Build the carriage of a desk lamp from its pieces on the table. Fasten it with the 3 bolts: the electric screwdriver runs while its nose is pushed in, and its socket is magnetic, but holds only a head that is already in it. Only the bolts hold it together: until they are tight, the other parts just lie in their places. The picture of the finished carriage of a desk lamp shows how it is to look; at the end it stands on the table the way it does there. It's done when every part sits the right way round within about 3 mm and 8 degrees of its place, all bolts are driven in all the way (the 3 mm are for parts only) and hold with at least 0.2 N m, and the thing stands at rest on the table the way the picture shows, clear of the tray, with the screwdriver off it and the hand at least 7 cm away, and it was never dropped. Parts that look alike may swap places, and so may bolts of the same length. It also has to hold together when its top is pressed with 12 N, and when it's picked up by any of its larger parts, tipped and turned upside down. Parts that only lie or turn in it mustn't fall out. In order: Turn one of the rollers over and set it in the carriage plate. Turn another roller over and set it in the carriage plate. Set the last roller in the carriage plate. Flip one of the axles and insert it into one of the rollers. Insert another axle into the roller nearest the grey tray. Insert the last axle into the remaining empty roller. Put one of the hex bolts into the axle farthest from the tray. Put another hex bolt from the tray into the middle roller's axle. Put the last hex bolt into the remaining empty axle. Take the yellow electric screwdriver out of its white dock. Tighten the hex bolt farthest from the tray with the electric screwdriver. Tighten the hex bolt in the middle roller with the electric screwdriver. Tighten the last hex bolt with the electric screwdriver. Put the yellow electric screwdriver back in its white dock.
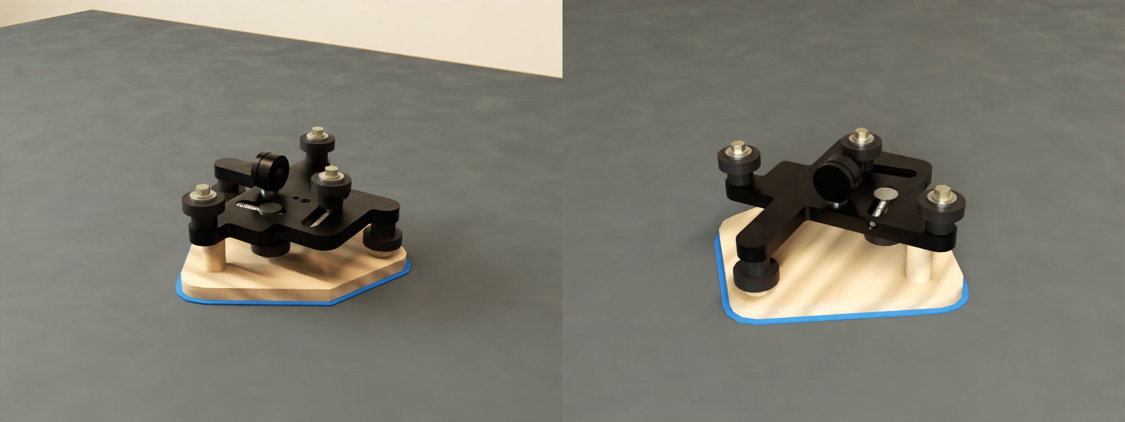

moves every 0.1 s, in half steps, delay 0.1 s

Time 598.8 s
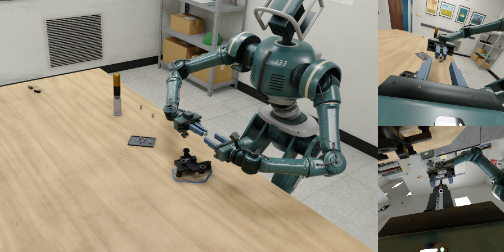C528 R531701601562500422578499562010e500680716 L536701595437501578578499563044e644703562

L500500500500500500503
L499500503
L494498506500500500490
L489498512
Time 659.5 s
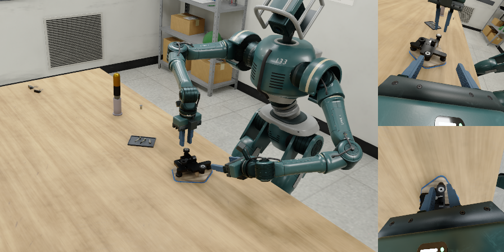C528 R512717609500600500578501562028e497646681 L547714572442538572578500563080e651685551

R453502584
R453506591
R452508594
R452508594
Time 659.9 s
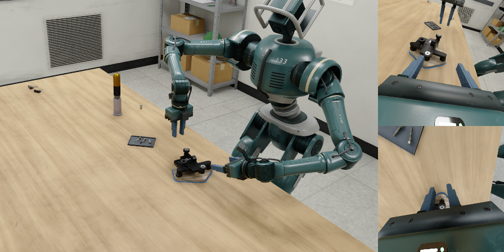C528 R503717626500600499578501562028e493646699 L547715572442538572578499563080e651685551

R451508595
R451508595
R451508595
R452508596
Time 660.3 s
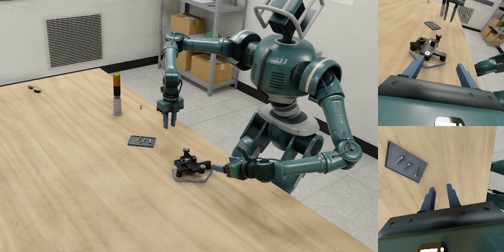C528 R493719646500600499578501562028e494647719 L547715572442538572578499563080e651685551

R452508594
R452508594
R450508593
R451508595
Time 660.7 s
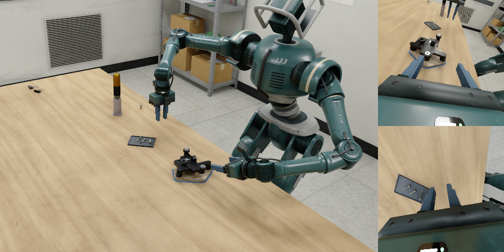C528 R483721666500600499578500562028e499647737 L547715572442538572578499563080e651685551

R452508594
R452508594
R452508594
R451508595
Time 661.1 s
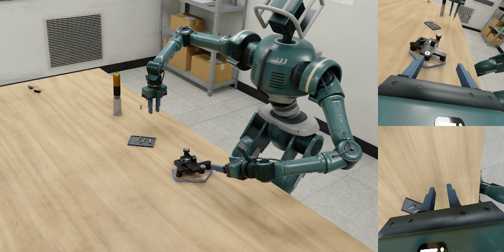C528 R473722686500600500578500562028e506648750 L547715572442538572578499563080e651685551

R451510595
R450510597
R452510594
R458512583
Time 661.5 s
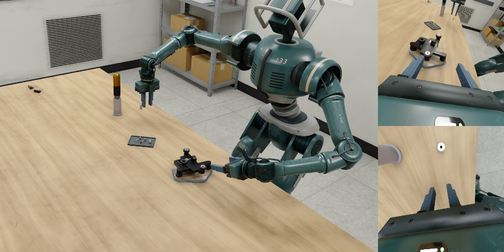C528 R463724706500600500578500562028e512648758 L547715572442538572578499563080e651685551

R464516567
R472520550
R482520532
R492516514
